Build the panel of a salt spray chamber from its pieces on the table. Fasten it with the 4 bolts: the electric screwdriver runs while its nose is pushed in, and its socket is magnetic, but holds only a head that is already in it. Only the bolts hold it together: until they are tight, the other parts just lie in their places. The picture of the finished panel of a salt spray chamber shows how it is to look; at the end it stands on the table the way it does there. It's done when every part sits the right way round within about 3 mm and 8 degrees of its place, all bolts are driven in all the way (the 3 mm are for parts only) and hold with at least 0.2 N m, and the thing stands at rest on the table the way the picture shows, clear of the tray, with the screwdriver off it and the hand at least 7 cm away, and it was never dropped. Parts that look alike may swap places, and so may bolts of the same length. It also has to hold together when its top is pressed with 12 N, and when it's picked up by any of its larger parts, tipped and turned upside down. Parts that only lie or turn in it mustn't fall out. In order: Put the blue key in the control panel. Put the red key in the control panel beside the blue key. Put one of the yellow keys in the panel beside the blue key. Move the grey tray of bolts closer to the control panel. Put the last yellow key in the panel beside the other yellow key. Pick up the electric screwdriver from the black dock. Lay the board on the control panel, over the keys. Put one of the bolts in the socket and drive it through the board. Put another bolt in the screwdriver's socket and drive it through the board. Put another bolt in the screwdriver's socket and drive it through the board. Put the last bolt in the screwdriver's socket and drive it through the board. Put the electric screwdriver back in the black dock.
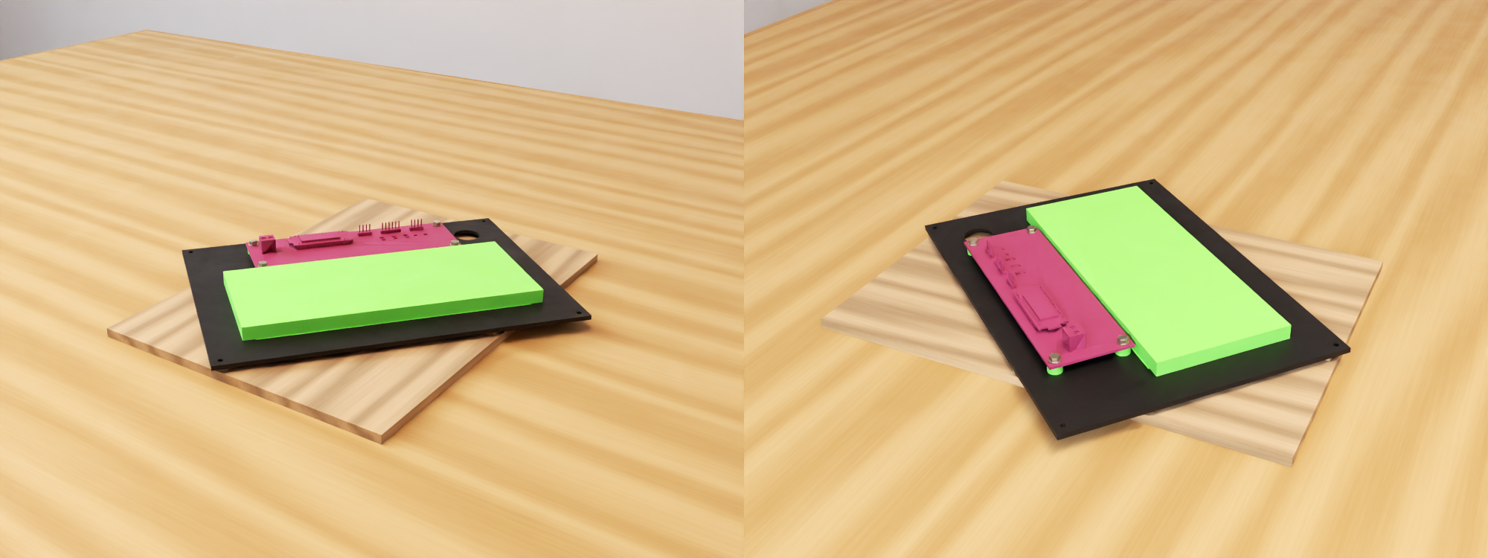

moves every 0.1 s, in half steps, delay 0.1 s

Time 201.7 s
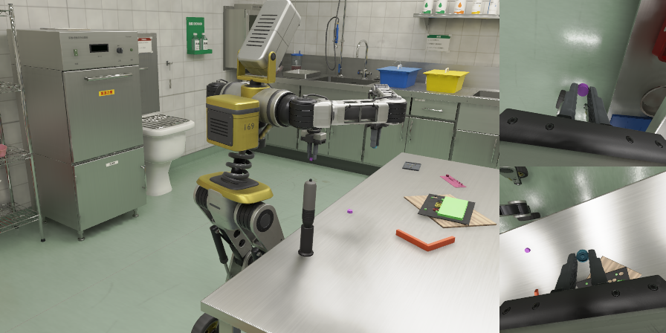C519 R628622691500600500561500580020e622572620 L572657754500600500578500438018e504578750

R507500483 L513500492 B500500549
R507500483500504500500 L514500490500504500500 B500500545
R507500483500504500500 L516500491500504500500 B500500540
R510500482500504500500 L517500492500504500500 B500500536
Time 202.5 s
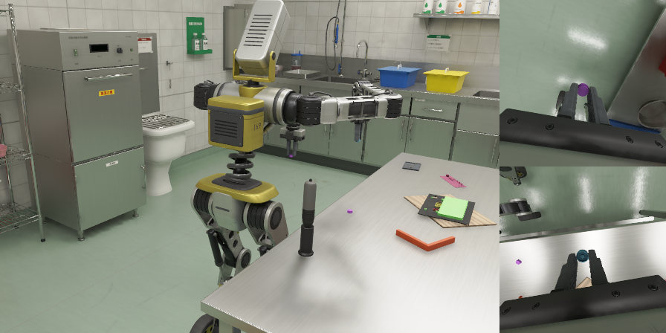C519 R618622711501600500547500588020e626572639 L552657764501600500587500451018e486579745

R514500480500506500500 L521500490502506501500 B500500510
R511500481 L523500491500504500500
R511500481500504500500 L520500492500504500500
R510500485500504500500 L517498492500504500500
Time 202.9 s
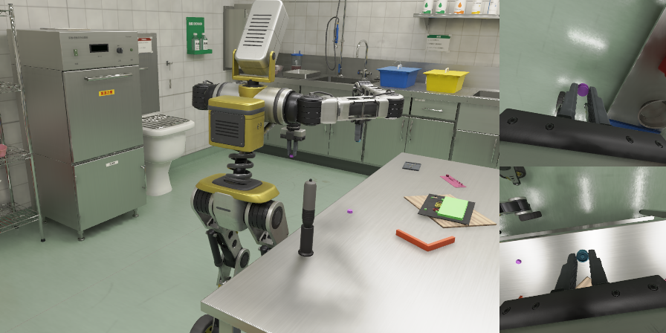C519 R619622709501600500549500587020e627572637 L555657763500600500586500450018e489580743

R507500490 L511498495
L504500498
R501500498
hold
L500500500
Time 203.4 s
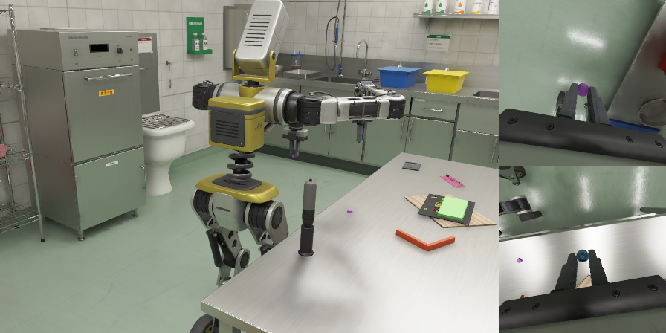C519 R620622707501600500549500587020e627572636 L556657763500600500586500449018e490581743

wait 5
B505500499
R501500498 L501500498 B513500498
R504502498 L504502501 B523500496
R504502498500502500500 L507502500500502500500 B532500495
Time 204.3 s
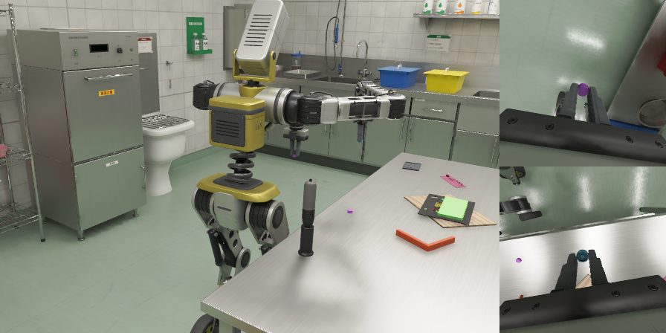C519 R621622708501600500550500587020e628572637 L558657764500600501586500449018e492580745

R503502495 L507502497 B540500493
R503502495 L506502499 B547500492
R502500497 L506502499 B554499491
R502500497 L506500499 B560499490
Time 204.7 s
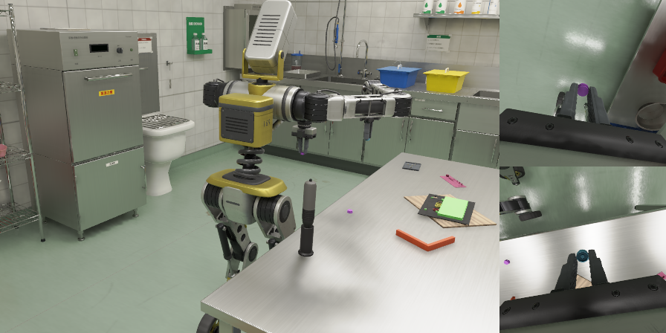C519 R632622719501600500552500585020e637572648 L570657777500600501584500446018e503581759

R504500498499502502500 L506500499499502502500 B564499490
B567500489
R501500498 L501502498 B568500489
B569499488
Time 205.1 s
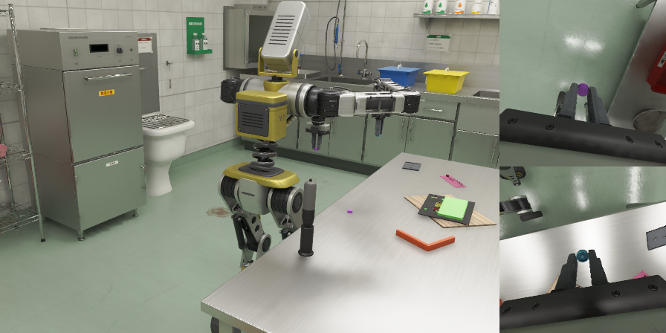C519 R649622738500600500556500583020e652572667 L589657798500600500582500443018e523581781

L501500498 B568499488
R501502498 B566499489
B563499490
R499500502 L497498501 B558499491
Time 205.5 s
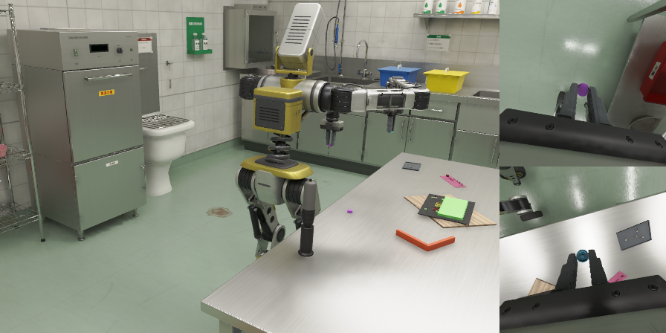C519 R668622758500600499558500581020e668572686 L611657820500600500580500440018e543581806

R499500502 L496500502 B552500491
R496498502 L496500502501500498500 B545500492
R496498502 L496498502 B538500494
R498498503501498498500 L496498502500498500500 B530500495
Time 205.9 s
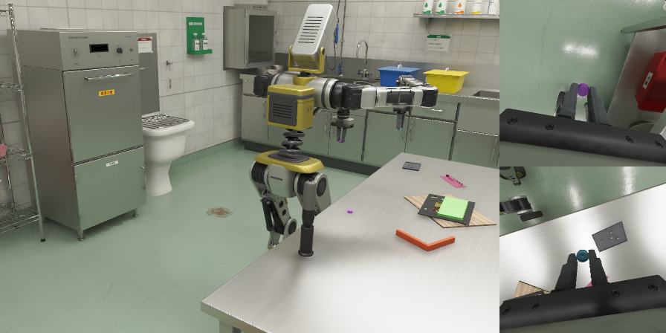C519 R684622775500600499561501579020e684572705 L628657839500600500578500438018e562581828

R498498503 L494498501 B521500496
R497498505 L494498501 B511500498
R497498505 L494498501 B503500498
R498500499 L498498499 B499500492
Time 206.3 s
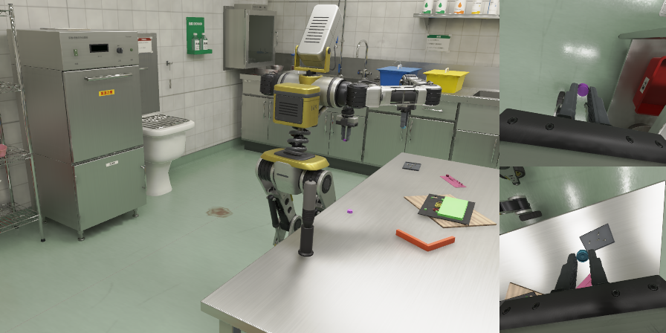C519 R689622782501600500561500579020e687572710 L633657845500600500578500438018e565581833

R505500486500502500500 L510500492500502500500 B499500482
R512500472500506500500 L526500484500506500500 B500500472
R515500464500508500500 L533500476500508500500 B501500462
R513500460500508500500 L532500474500508500500 B501500453
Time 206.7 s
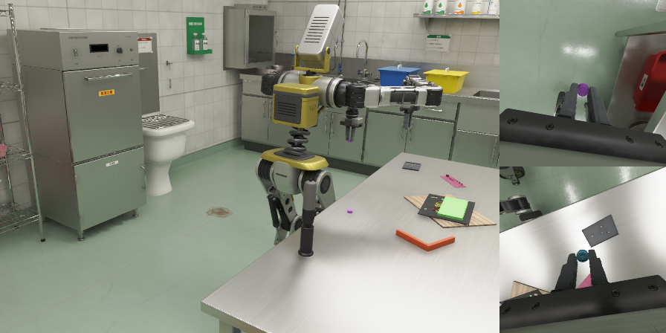C519 R693622769501600499568500574020e685572695 L643657838500600500572500431018e577582829

R510500461500508500500 L531500473500508500500 B501500446
R509500462499508502500 L527500475501508498500 B500500439
R504500466499506502500 L523500477501506498500 B500500432
R501500470500506500500 L520500477500506500500 B500500427
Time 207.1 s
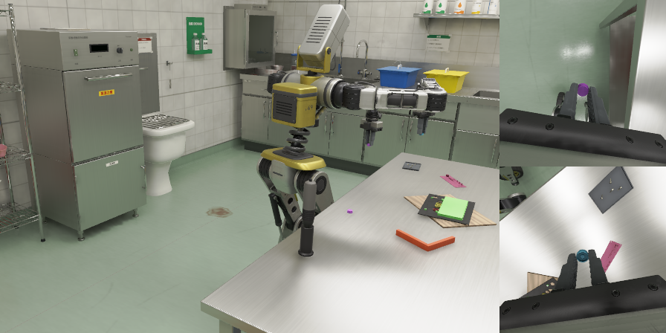C519 R699622742501600499581500559020e678573674 L664657819500600500557500418018e594583821

R501500474500506500500 L516500477500506500500 B500500424
R499500480500504500500 L510500482 B500500421
R497500486500502500500 L508500488501504498500 B500500420
R498500489500502500500 L506500492 B500500420
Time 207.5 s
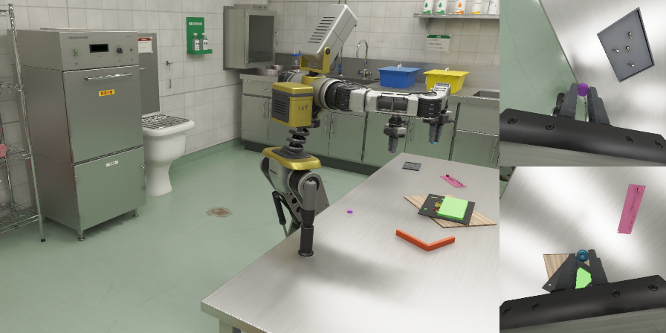C519 R697622700500600499595500532020e655573637 L687657784500600500530500405018e622584801

B500500421
R501500503 L499500502 B500500424
R502500508 L497500508500498500500 B500500428
R505500513500498500500 L498498513500496500500 B500500433
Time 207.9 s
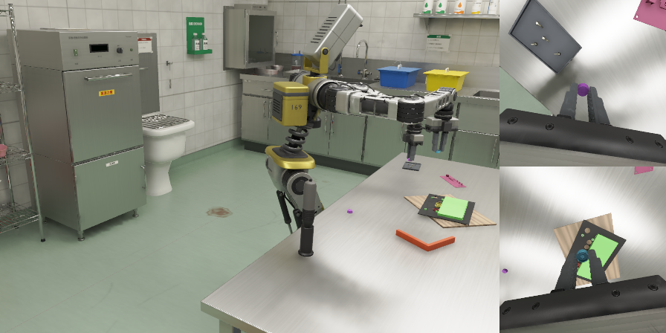C519 R687622668500600499600500508020e631573618 L696657752501600500506500400018e637584785

R508500517500496500500 L498498518500496500500 B500500439
R513500521500494500500 L498500525500496500500 B500500446
R515498525500494500500 L499500530500494500500 B500500455
R517498528500494500500 L499500533500492500500 B500500464
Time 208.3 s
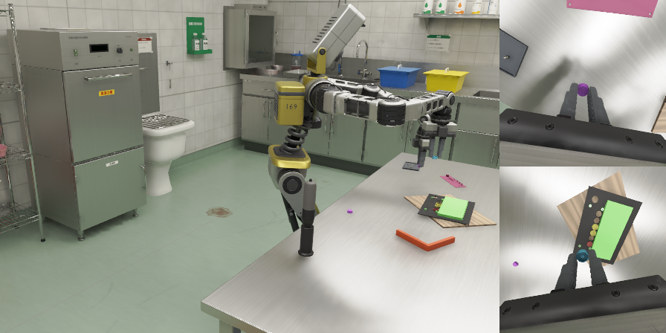C519 R677622652500600499600500495020e618573611 L699657734500600500492500400018e645583778

R520500531500492500500 L500500536500492500500 B500500473
R524500533498492499500 L500500539500492500500 B500500482
R524500536500492500500 L499500540499492502500
R522500535500492500500 L499500540499492502500
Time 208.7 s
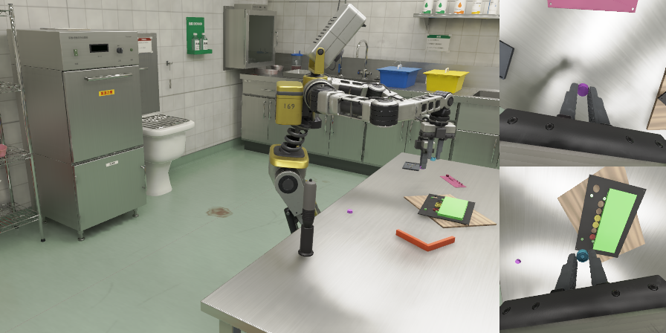C519 R675622649500600499600500492020e616573612 L699657730501600501490501400018e650582780

R517500528500492500500 L498500535500494500500
R510500517 L498500521500496500500
R505500506500498500500 L500500507
hold
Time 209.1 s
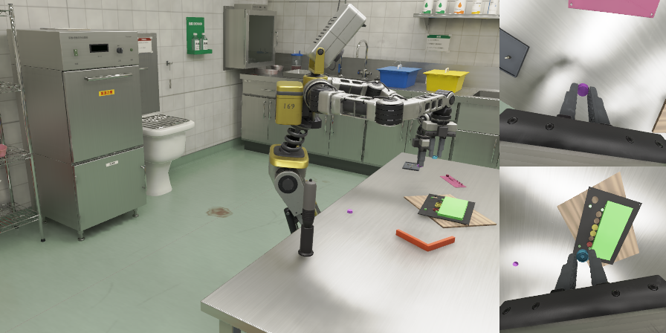C519 R679622654500600499600500496020e619573615 L699657736500600500495500400018e650581785

L499500502
hold
hold
hold
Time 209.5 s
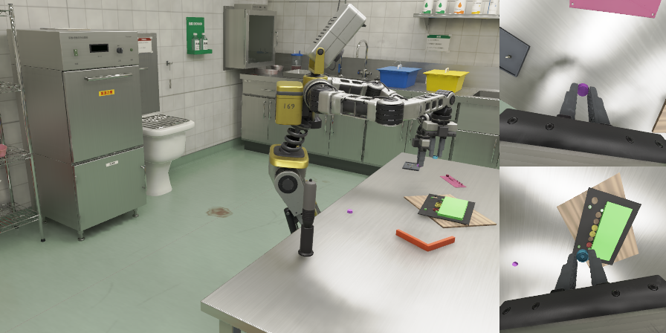C519 R679622654500600499600500497020e619573615 L698657737500600500495500400018e650581785

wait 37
R501506498500494500500 L495498497494502498500
R502516497500488500500 L487494494485504497500
R504532491500474500500 L478490490470508494500
R508548484500460500500 L465484484455512491500
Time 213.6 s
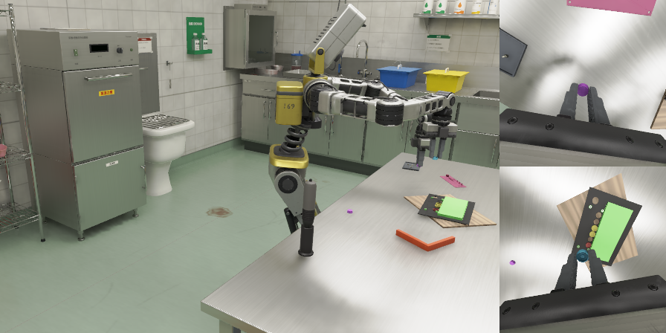C519 R679624654500600499600500501020e619574614 L697657736501600495493495400018e650580789

R509562480500448500500 L456480480445514489500
R510570478501440498500 L448474477436516488500
R513574477501438498500 L444472476434518487500
R515576479500436500500 L445470477434518487500
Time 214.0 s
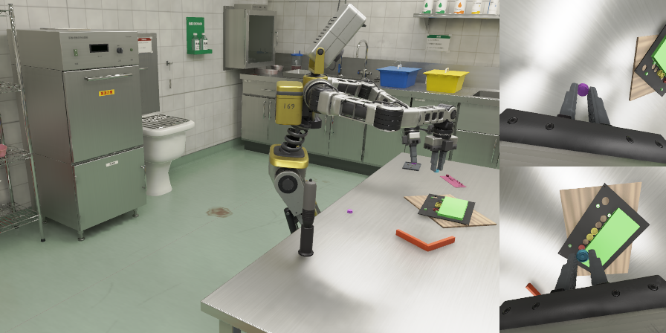C519 R681636650500600500593500537020e618578614 L688652732507590457481459411018e644584812

R514578480498436499500 L444470479431518487500
R510578478499436497500 L442470482431518487500
R507570483501446498500 L441468484434518487500
R503560488500464500500 L442466485434518487500
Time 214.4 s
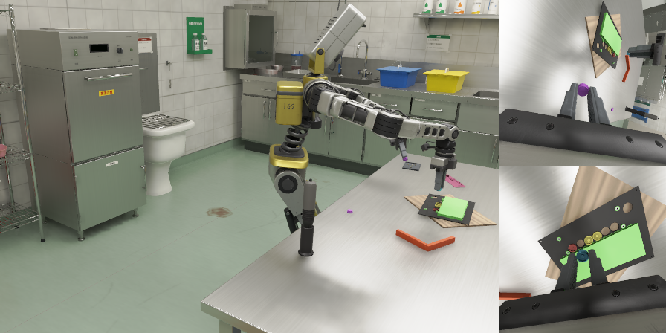C519 R684653645501600500565500576020e619585615 L676646727506558418465425444018e630598828

R502544494500480500500 L446468487436516488500
R501526498 L450470488440514488500
R500510500 L461476490452512489500
L475484495468508493500
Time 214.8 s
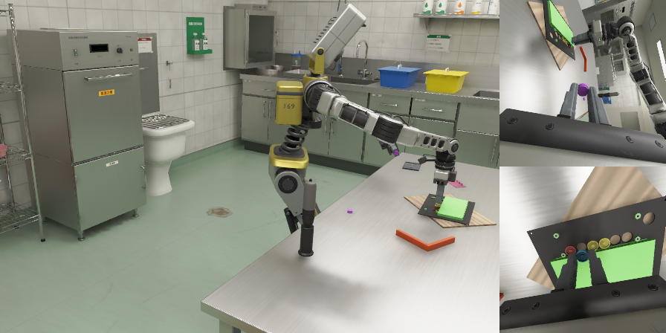C519 R685663643501600500551499586020e620589617 L664639724499515401452413487018e615617829

R500500500 L487492498482504498500
hold
hold
hold
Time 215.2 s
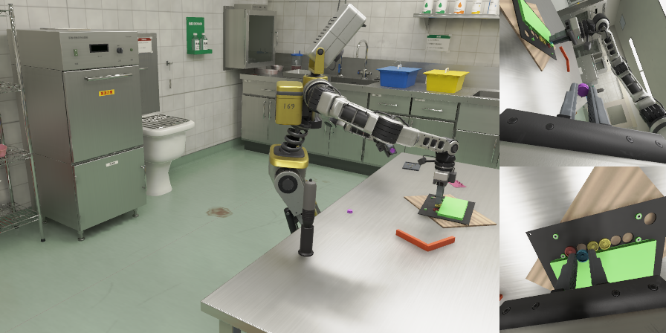C519 R685664643501600500551499586020e620589617 L661636723496500400449414502018e610623826

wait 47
R500504500
R498510499
R498518499
R498520499
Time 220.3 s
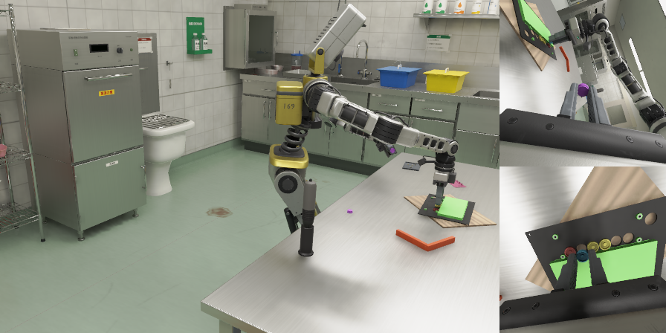C519 R684665643501600500551499586020e620589617 L661636723496500400449414502018e610623826

R498518499
R498514499
R498510499
hold
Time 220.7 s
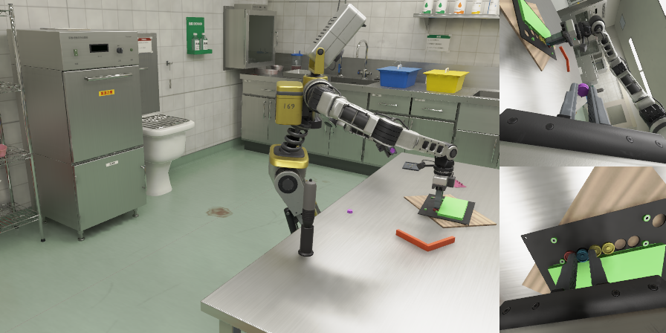C519 R684668643501600500551499586020e620591618 L661636723496500400449414502018e610623826

R500502500
hold
hold
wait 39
R500500500500500500507
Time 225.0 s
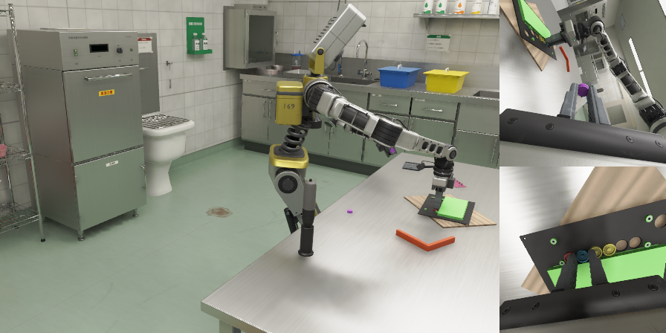C519 R684669643501600500551499586020e620591618 L661636723496500400449414502018e610623826

hold
hold
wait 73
R500496500
R500488500
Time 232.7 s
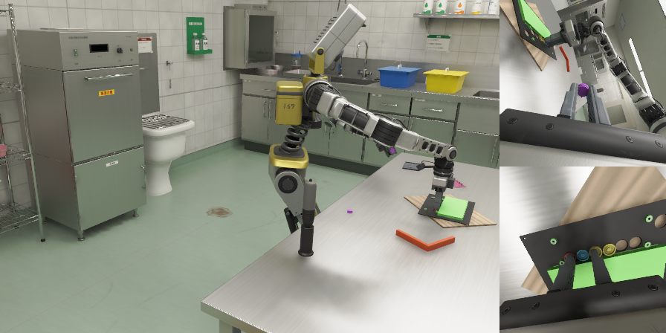C519 R684669643501600500551499586027e620591618 L661636723496500400449414502018e610623826

R498478506504502501503
R493466522512504503500
R486460546527508506500
R476462578545512512500
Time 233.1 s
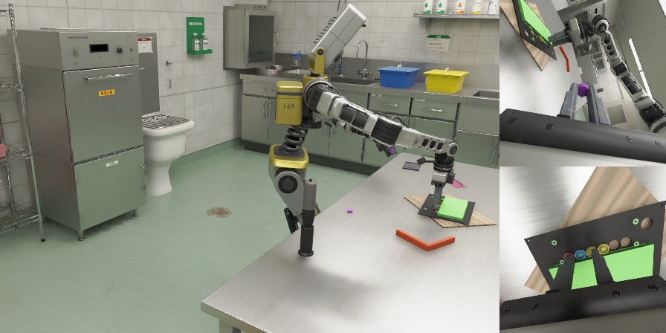C519 R683663646499600507553494585030e619590617 L661636723496500400449414502018e610623826

R467466601558516515500
R465466609563518514500e481514489
R466466607565518515500
R467464606565518515500
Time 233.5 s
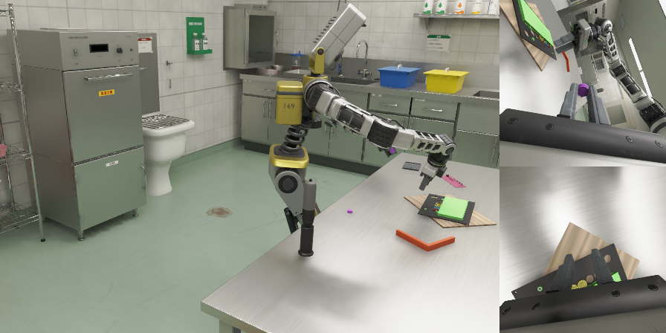C519 R675655670492584553566464566030e614592614 L661636723496500400449414502018e610623826

R466464607565518515500
R467462606565518515500
R468460604565518515500
R469458602565518515500
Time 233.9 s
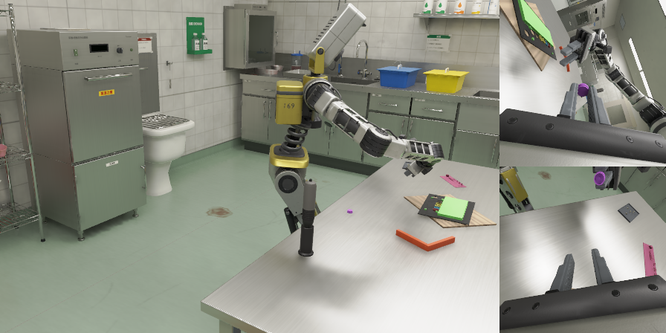C519 R668647691493554584577449539030e610599613 L661637723496500400449414502018e610623826

R469456595562516516500e477554513
R472460587556516514500
R477466569548514511500
R486478546534510506500 L500498500
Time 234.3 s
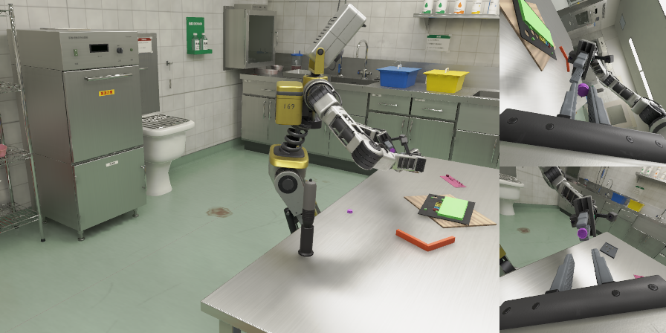C519 R661638712502509600586449503030e603613617 L661636723496500400449414502018e610623826

R493488524519506504500
R497494512
hold
R500500500
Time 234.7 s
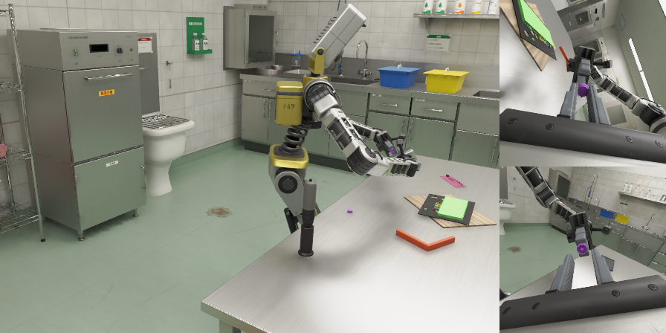C519 R661636715505501600587450496030e602617619 L661636723496500400449414502018e610623826

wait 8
R499500502
R499500509
R500500517
R501500527
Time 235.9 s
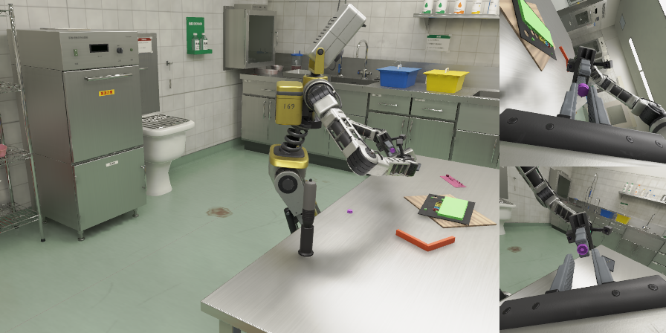C519 R660636717505501600587450497030e602617619 L661636723496500400449414502018e610623826

R501500530
R500500524
R500500514
hold
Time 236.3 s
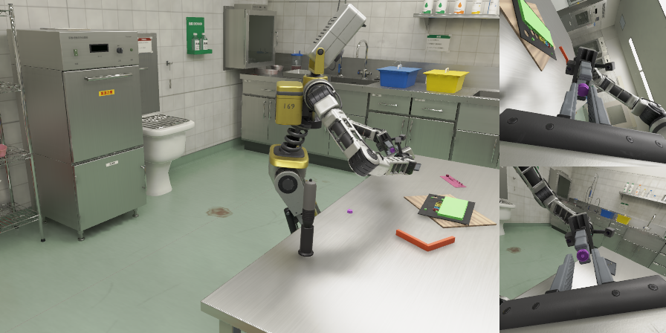C519 R660636722504501600587450497030e604619622 L661636723496500400449414502018e610623826

hold
R500500500500500500497
hold
R500500500500500500497
hold
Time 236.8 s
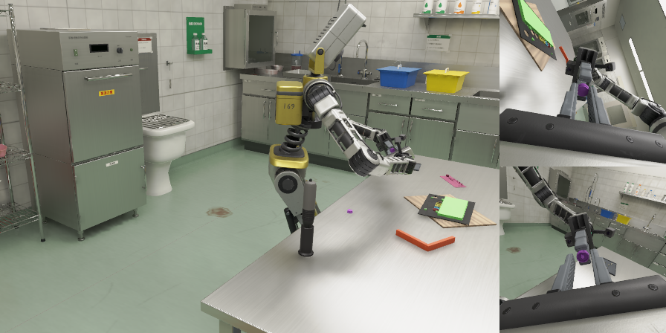C519 R661636722505501600587450497027e604619622 L661636723496500400449414502018e610623826

R500500500500500500497
hold
R500500500500500500497
hold
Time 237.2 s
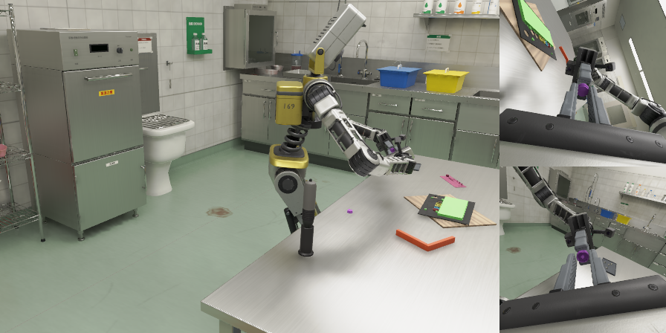C519 R661636722505501600587450497022e604619622 L661636723496500400449414502018e610623826

R500500500500500500497
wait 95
R500500500500500500504
hold
hold
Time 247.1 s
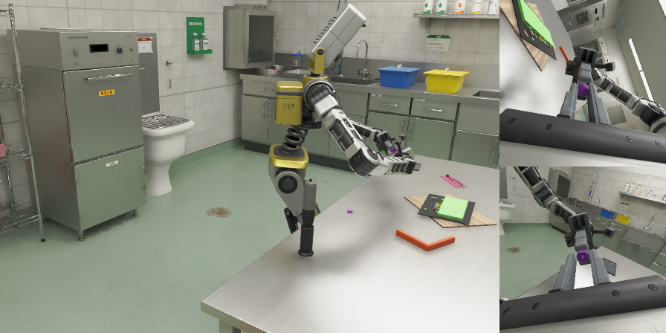C519 R661636722505501600587450497023e604619622 L661636723496500400449414502018e610623826

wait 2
R499500502
R499500502500500500497
hold
R500500500500500500497
hold
R500500500500500500497
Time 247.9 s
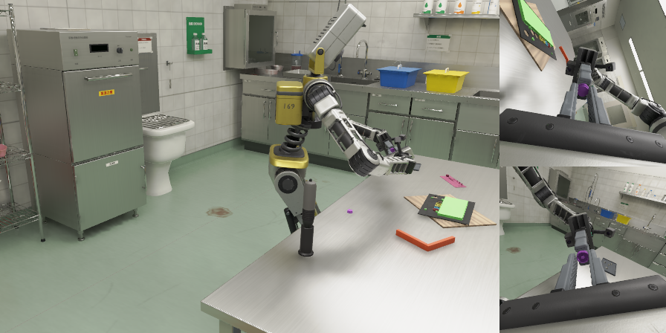C519 R660636723505501600587450496019e604619622 L661636723496500400449414502018e610623826

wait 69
L500500500500500500512
hold
hold
hold
L501500503
L500502510
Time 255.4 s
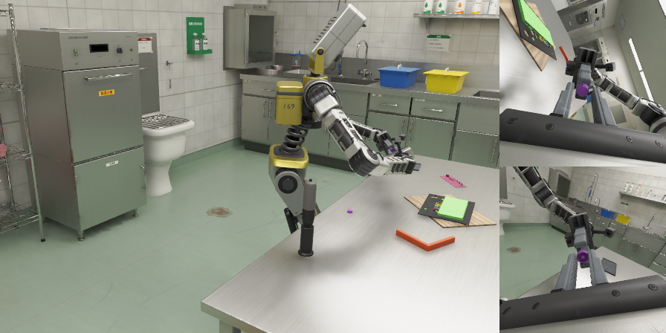C519 R660636723505501600587450497019e604619622 L661636723496500400449414502030e610623826

R501500498 L503502521501500498500
R500502493 L504504537502500497500
R502504479496498499500 L512508547510504490540
R509510462483494496500 L527518552525510474540
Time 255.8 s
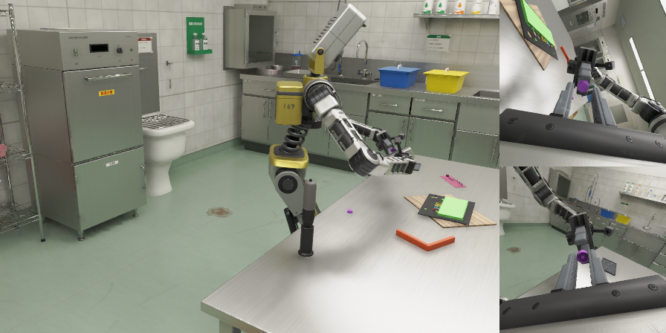C519 R660636722505501600587450497019e604619622 L661637728496501400448414502030e609622828

R519518447470492491500 L541526554539516461540
R531528437455488488500 L546528553544518457524
R537534428445484489500e543428483 L548528550544518457500
R538534422441482487500 L547530549545518456500
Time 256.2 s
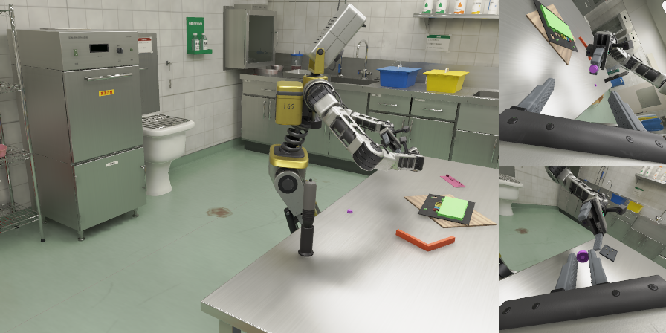C519 R664640711499522598583446513019e608610618 L669642740489527404428431489094e615614832

R538532419440482486500 L546530550546518457500
R537532417440484486500 L549528553545520458500
R539530418441484487500 L551526554544524460500
R540530416441484487500 L551526554545530465500
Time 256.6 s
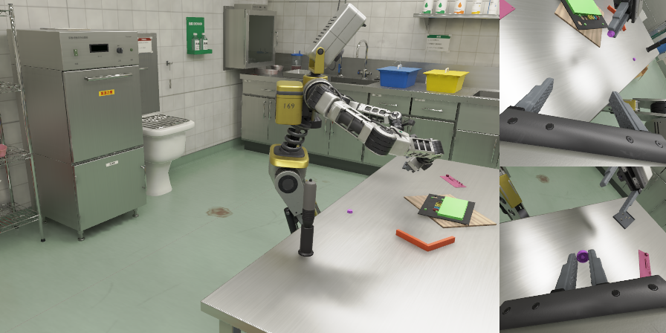C519 R673647694492562578574451546019e616597617 L679648751491560421409463482094e622605831

R543530416440484486500 L549526555545534470500
R544528414440482486500 L549526555546538475500
R544524414441482487500 L549526555546540478500
R544524414442484485500 L551524554545542480500
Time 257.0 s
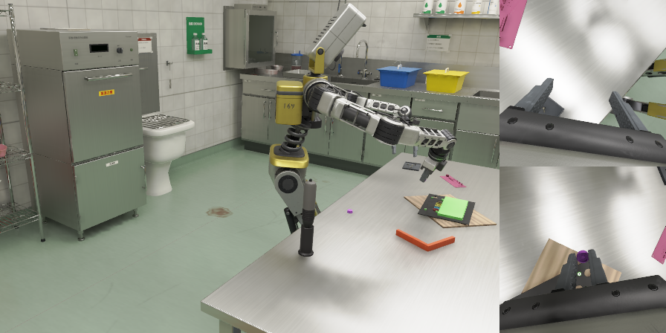C519 R684654673494593537560474575019e625588622 L691654765491587452400491503094e633598823

R540526421447484486500 L549522555547542481500
R531530441458488491500 L551520557547542481500
R518532466473492494500 L547522551542538480500
R506526487 L536528539532528485500
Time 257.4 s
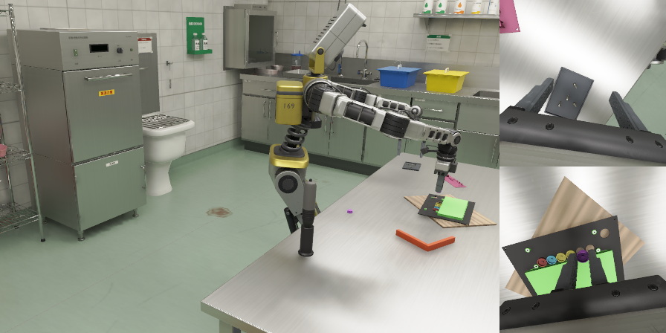C519 R691659659499600505552496586019e628586625 L701658775493598483404499529094e639594815

R501518498 L522530525518518491500
L509524511508508496500
L502518501
R499500502
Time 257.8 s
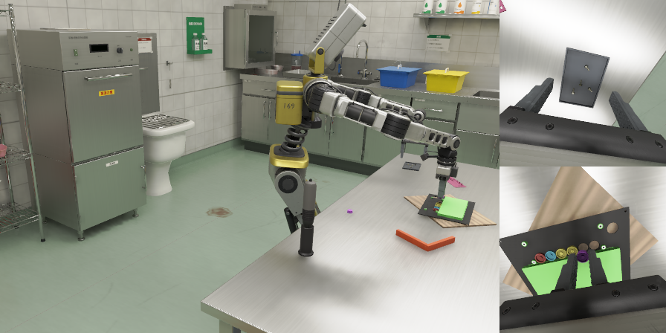C519 R692663657501600500550500587019e629587627 L706664782499600499410500543094e642594811

hold
hold
hold
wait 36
L500506500
